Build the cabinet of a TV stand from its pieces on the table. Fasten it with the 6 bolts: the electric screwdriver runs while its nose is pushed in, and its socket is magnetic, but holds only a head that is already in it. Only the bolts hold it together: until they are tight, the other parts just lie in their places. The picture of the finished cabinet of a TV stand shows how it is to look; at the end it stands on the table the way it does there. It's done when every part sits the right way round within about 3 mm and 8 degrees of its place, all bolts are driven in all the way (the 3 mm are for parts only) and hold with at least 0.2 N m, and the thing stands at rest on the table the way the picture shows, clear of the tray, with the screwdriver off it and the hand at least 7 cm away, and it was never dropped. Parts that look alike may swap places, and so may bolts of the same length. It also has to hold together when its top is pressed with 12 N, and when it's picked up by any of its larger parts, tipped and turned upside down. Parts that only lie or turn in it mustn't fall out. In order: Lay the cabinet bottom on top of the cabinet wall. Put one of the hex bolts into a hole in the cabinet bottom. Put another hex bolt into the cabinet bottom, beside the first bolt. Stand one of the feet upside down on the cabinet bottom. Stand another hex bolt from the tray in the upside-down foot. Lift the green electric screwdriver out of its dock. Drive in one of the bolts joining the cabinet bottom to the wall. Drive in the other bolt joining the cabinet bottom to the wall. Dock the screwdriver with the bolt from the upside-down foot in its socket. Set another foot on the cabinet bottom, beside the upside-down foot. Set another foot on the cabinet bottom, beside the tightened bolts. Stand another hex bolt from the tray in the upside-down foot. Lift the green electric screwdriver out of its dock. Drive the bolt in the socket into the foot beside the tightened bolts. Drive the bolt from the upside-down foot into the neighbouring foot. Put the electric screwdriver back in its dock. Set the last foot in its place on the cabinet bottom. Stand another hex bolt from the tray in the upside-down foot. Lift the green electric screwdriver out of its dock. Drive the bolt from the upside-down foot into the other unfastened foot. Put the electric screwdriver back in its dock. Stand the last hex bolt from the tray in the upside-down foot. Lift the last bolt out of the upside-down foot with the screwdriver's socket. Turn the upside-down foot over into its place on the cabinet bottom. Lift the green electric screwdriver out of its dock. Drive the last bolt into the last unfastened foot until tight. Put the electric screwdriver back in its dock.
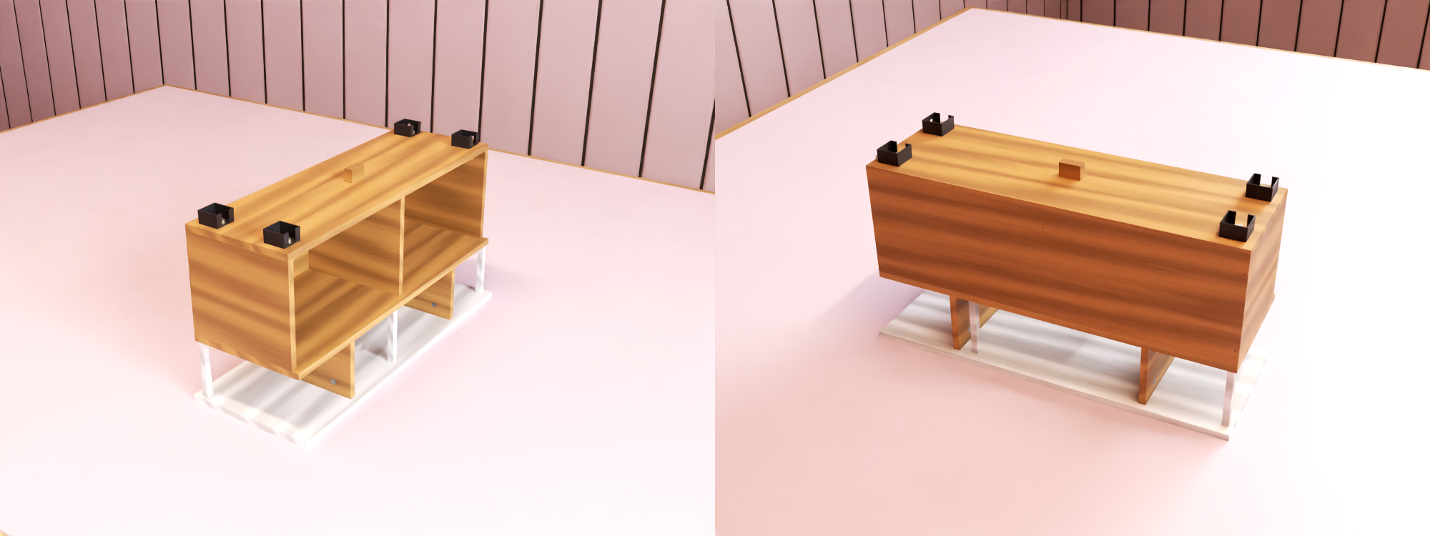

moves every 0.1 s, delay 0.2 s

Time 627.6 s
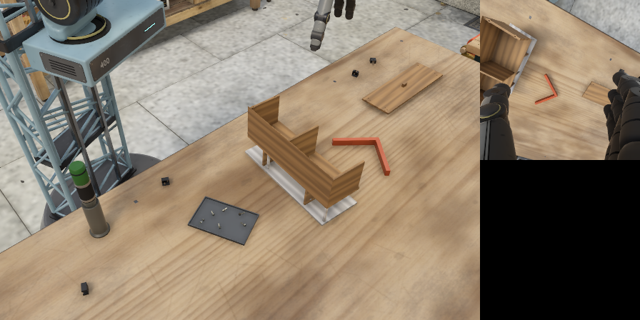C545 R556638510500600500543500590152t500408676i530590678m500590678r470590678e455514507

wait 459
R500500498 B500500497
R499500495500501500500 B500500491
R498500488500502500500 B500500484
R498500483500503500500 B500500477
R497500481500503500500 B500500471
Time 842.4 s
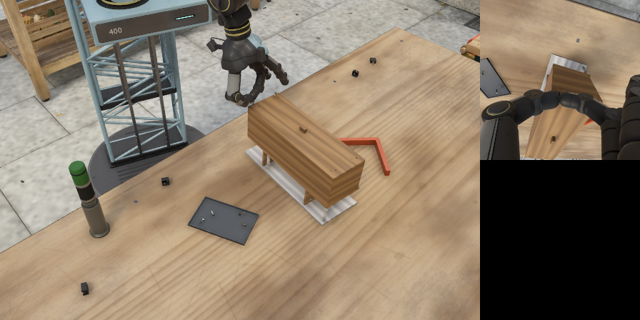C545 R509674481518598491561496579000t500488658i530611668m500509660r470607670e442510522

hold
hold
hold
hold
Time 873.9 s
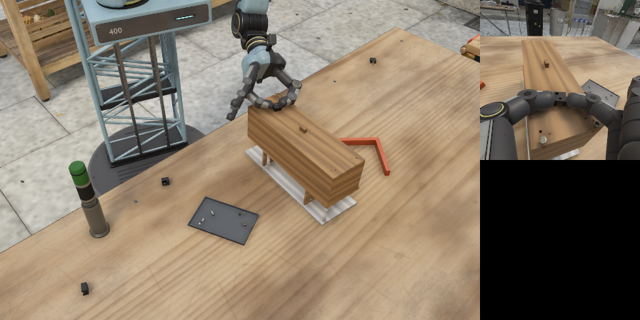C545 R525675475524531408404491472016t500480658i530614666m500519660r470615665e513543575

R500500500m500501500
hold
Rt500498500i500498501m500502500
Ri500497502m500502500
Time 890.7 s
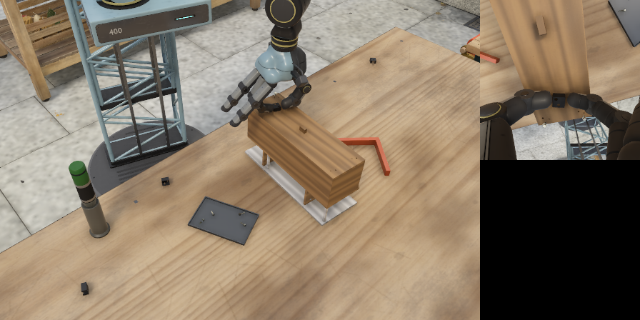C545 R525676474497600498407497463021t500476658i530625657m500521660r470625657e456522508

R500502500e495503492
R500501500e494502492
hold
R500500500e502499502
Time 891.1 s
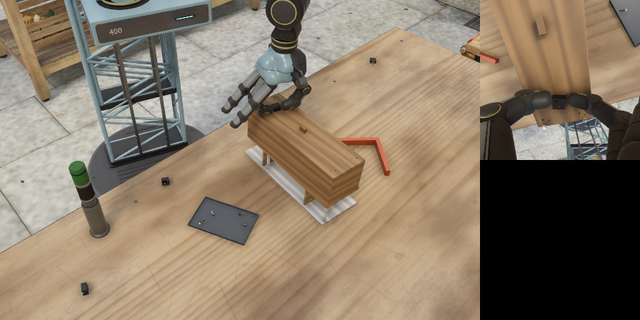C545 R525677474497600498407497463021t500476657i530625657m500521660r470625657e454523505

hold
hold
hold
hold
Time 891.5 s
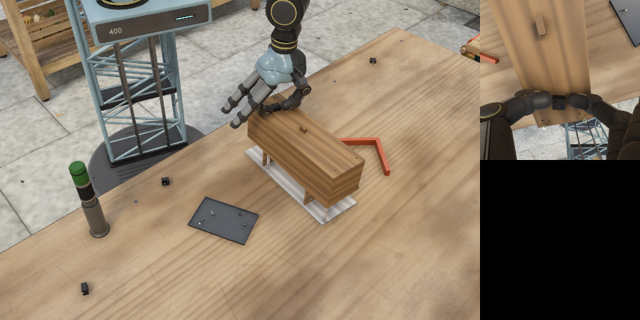C545 R525677474497600498407497464021t500476657i530625657m500521660r470625657e454523505

hold
Rt500503501m500497500
Rt500501500m500499499r500499501
Ri500498502m500498499r500496503
Rt500501499i500496503m500498499r500495504
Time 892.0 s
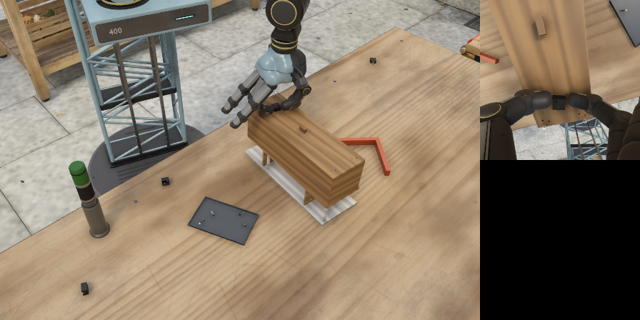C545 R525677474497600498407497464019t500477658i530625657m500520660r470625657e454523505

Rt500501500i500496504r500495504
R499498500r500495504e496500498
R499496500i500495504e493500497
R499494500i500497502e492500496
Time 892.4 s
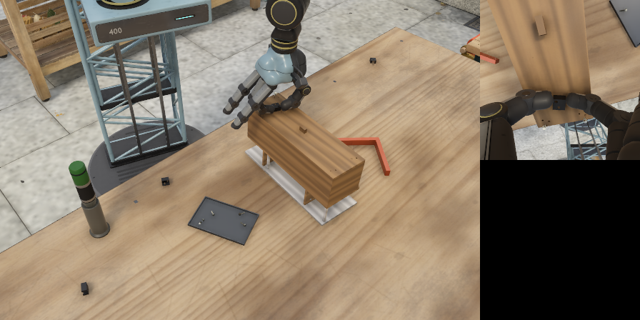C545 R525677474497600498407497463017t500478657i530621660m500518659r470620661e454523505

R500495500r500498502
R500497500i500498502
hold
Rt500501499
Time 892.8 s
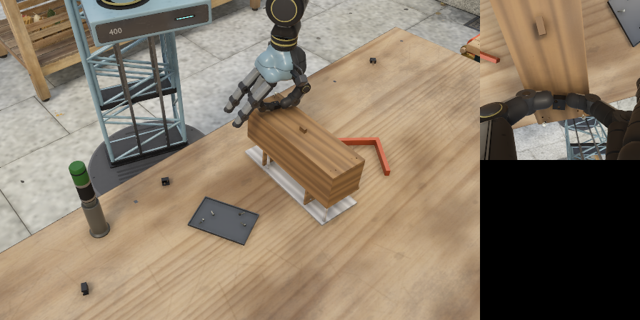C545 R524675474497600498407497464017t500478658i530617663m500518659r470617663e451523504

Ri500502498r500501499
hold
Rr500501499
Rt500501500r500499500
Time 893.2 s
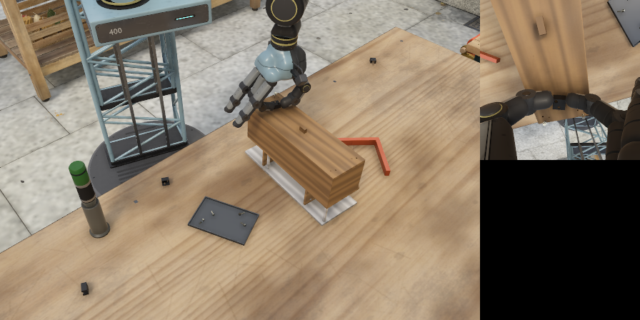C545 R524675474497600498407497464017t500478657i530616664m500518659r470616664e451523504

hold
hold
hold
hold
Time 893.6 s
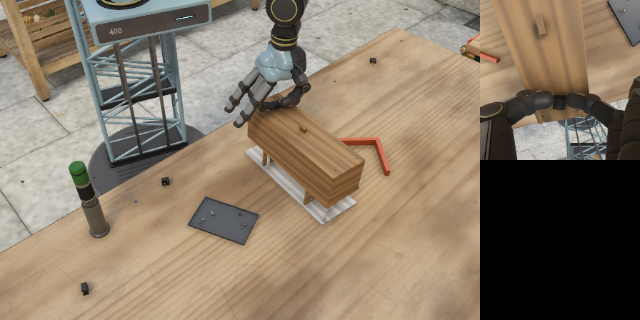C545 R524675474497600498407497464017t500479657i530615665m500518659r470615664e451523504

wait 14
R500499500
R501495499e495500497
R504491497500499500500e491501493
R511490490500496500500e490508484
R520491483500491500500
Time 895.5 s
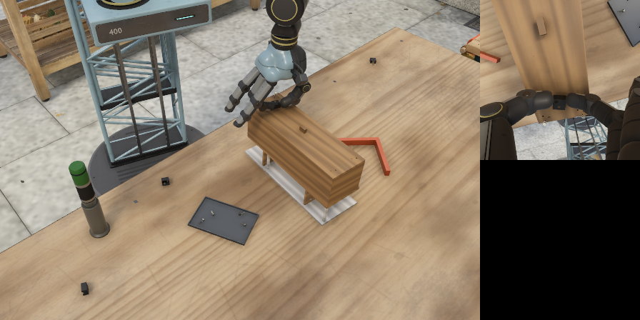C545 R525674473497600498407497463016t500479658i530615665m500518659r470615664e450523503

R525495478500484500500
R527498476501478500500
R527500476501475500500
R526500475501475500500
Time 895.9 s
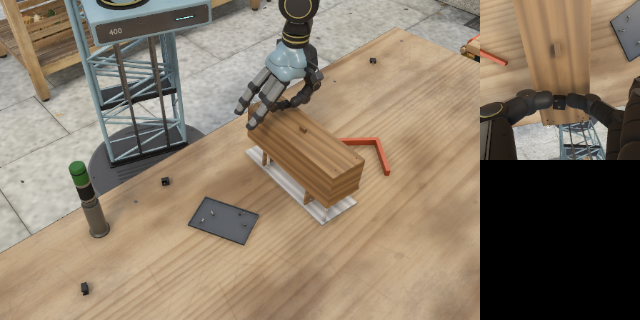C545 R533670466497600498414497448016t500479658i530615665m500518659r470615664e450530494

R526500476500475500500
R526500475500474499500
R526501475500474499500
R526501475500475500500
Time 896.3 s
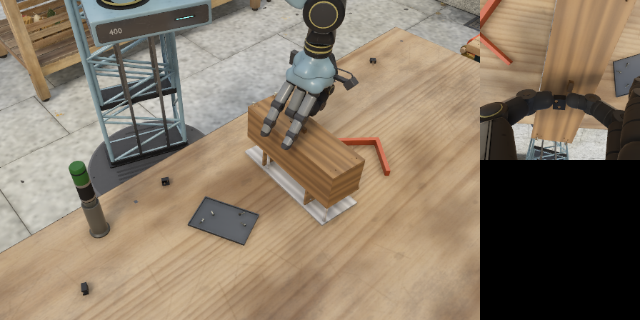C545 R544670456497600499439497421016t500479658i530615665m500518659r470615664e452541484

R526501476500475500500
R527501476500475500500
R527500476500475499500m500499500
R527500476500475499500e517527489
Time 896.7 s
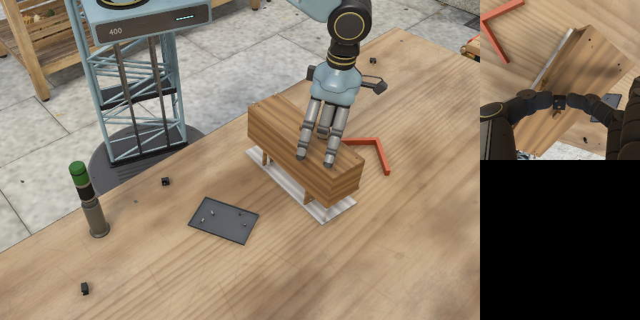C545 R555671446498600499471498404016t500479658i530615665m500518659r470615664e457553476

R527502476500478500500
R525504476500482500500
R519507481500489500500
R512509487500495499500m500498500
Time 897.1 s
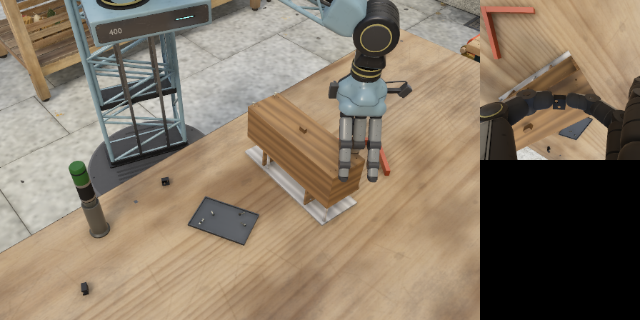C545 R564671437498600499501499400017t500479658i530615665m500519660r470615664e462562472

R506508495
R502506499499500500500
hold
R500501501
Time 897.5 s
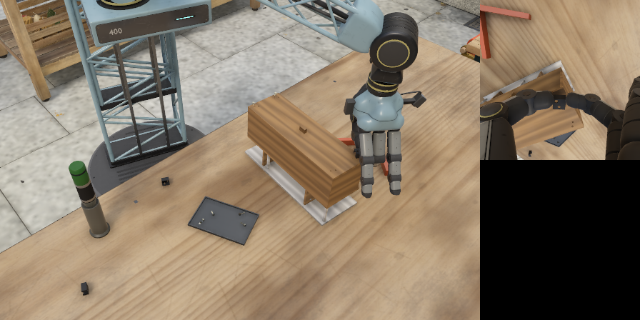C545 R570675431499600500512500401016t500479658i530615665m500518660r470615664e467571470

Rt500502499
hold
hold
Rt500501500m500498499
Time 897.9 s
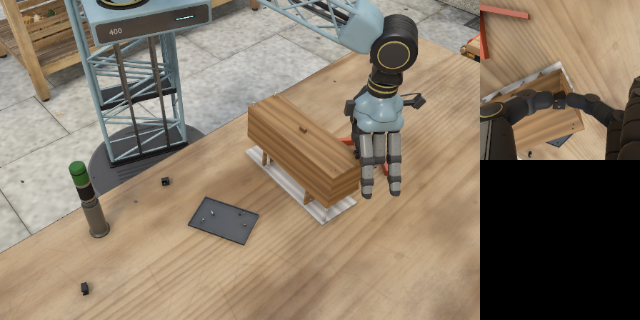C545 R570675431498600499512499401016t500479657i530615665m500518660r470615664e468570470

hold
hold
hold
hold
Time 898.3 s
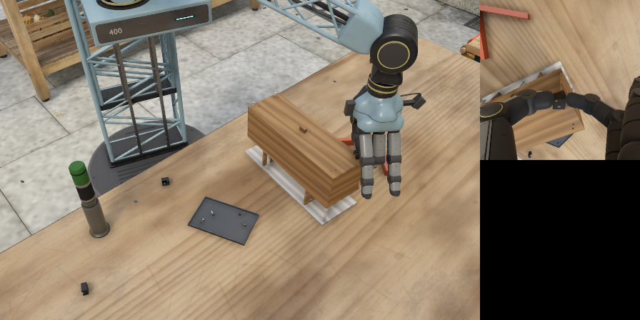C545 R570675431498600499512499401016t500479658i530615665m500518660r470615664e468570470

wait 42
R500500500
R501501500
R501502500
R501503500
R500503501
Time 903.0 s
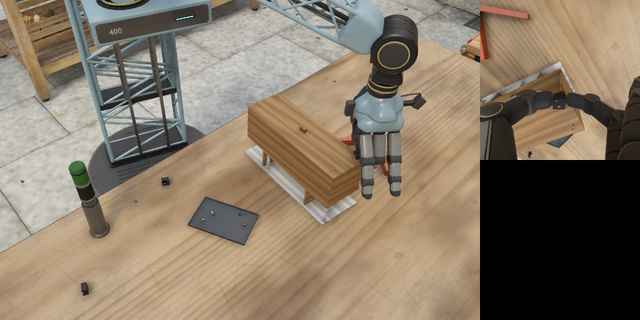C545 R571676431498600499512499401016t500479658i530615665m500518660r470615664e468571470

hold
R499501501
hold
Ri500502498m500499499
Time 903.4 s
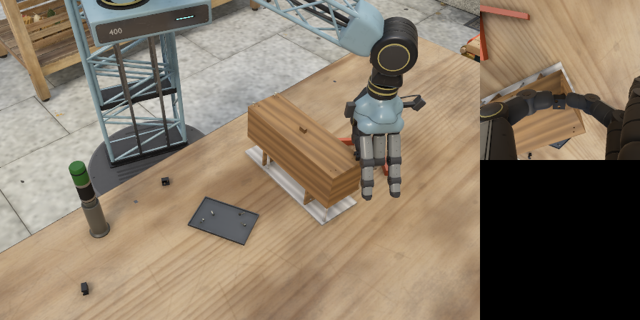C545 R571677432498600499512499401016t500479658i530615665m500518660r470615664e468571470

Rt500499500i500501500m500499500
Rm500501500
Ri500502499
Rt500499500i500501500m500502500
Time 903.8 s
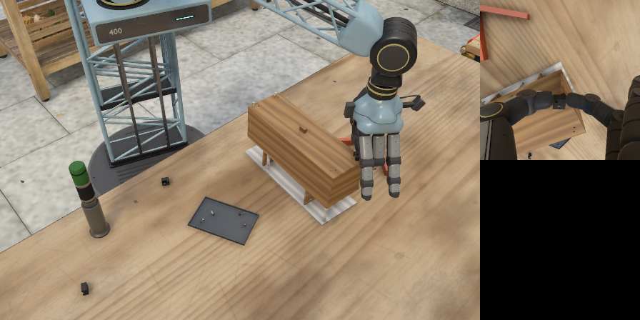C545 R570677432498600499512499401017t500478658i530614666m500518660r470615664e468571470

Rt500498500m500502500
Rt500496500m500504500
Ri500504497r500503498
Ri500507494m500503500r500506495
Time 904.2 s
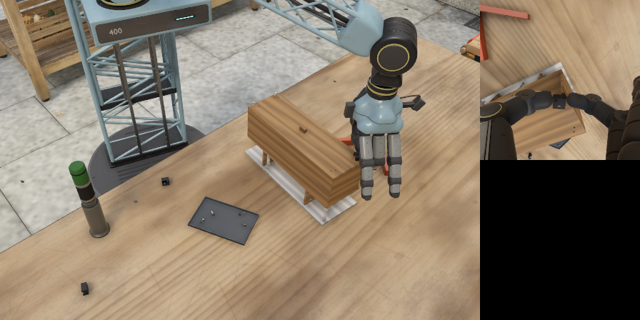C545 R570677432498600499512499401021t500477658i530614666m500521660r470615664e468571470

Rt500499500i500508494r500507494
R500499500i500506495r500506495
R500497500i500504496
R500495500i500502498
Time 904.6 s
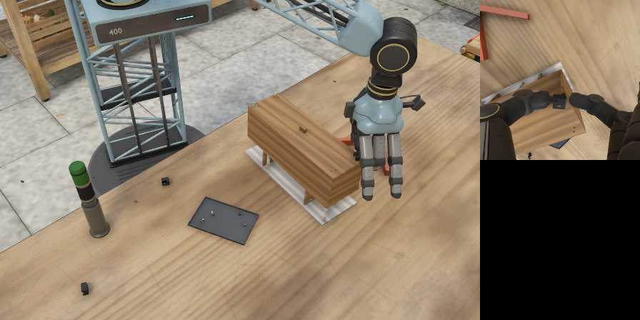C545 R570677432498600499512499401026t500474658i530622659m500523660r470622659e468571470

R500494500r500502499
R500495500i500503497
Ri500503497
hold
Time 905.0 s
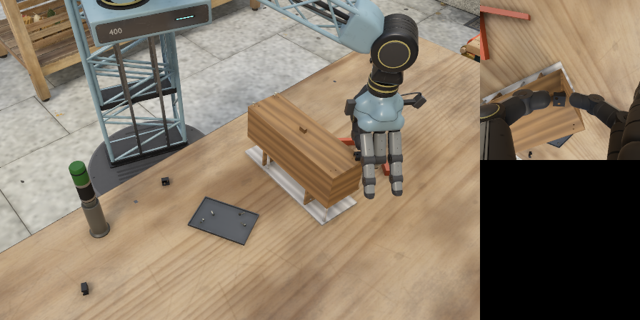C545 R571675432498600499512499401026t500474658i530621660m500524660r470625657e468570470

hold
Ri500503497
hold
Ri500503497
Ri500503497
Ri500506494
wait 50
R499497500t500502500m500497500
R498490500t500505500m500495500
R493481499498500499500m500495500
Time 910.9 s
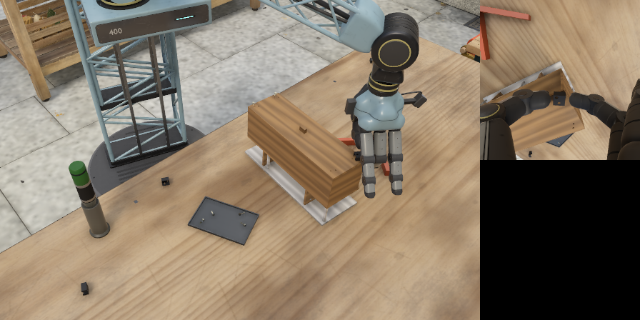C545 R571674432498600499512499401026t500474658i530619662m500524660r470625657e468570470

R484473499493499499500t500504500m500495500
R473470499488498499500t500503500m500495500
R464476499482496499500t500503500e464453514
R459485499478495499500t500503500e460456515
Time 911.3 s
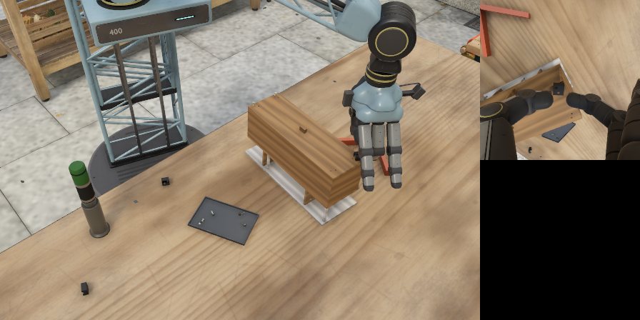C545 R566666431499600493513493401016t500479658i530619662m500518660r470625657e461559473

R458493499476492498500t500499500
R461496500476489497500t500500499i500504497m500497499r500498502
R462498500478487497500t500500499i500503498r500496503
R462499499481487498500i500501499r500496504
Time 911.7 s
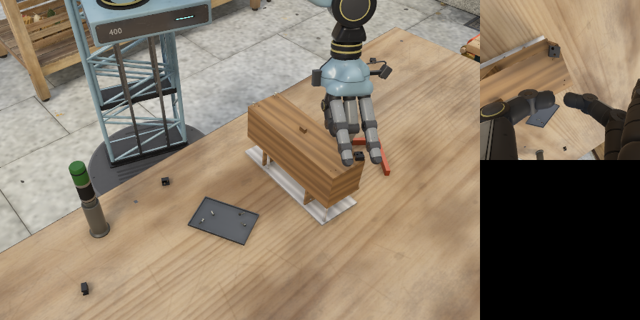C545 R550661430504592462521462410011t500480658i530619662m500515660r470625657e447540482

R465500498485487499500t500501500e487470528
R469500498487486499500t500503501i500505496m500502501r500503497e492474528
R471500497489486499500i500505496
R469501497490485500500
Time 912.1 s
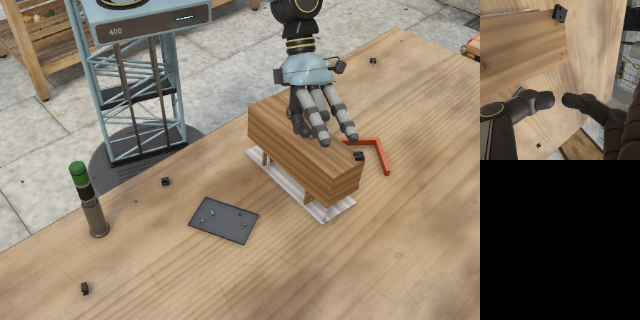C545 R537660429514581443533442426009t500481657i530619662m500513659r470621660e442529492

R467501496492484501500t500501500i500504496m500501500r500502498
R467501496493483501500i500502498
R467502496494481502500
R466504496495480503500
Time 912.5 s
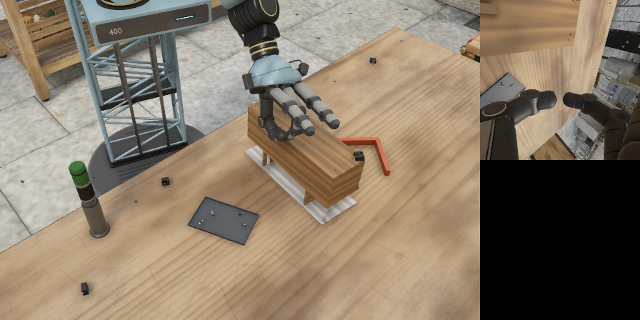C545 R523660428529572437550432446008t500483658i530623658m500515660r470624657e431522498

R464507496498479505500e463498499
R463510495500479506500e464499499
R463515493502478508500
R464520492504478510500
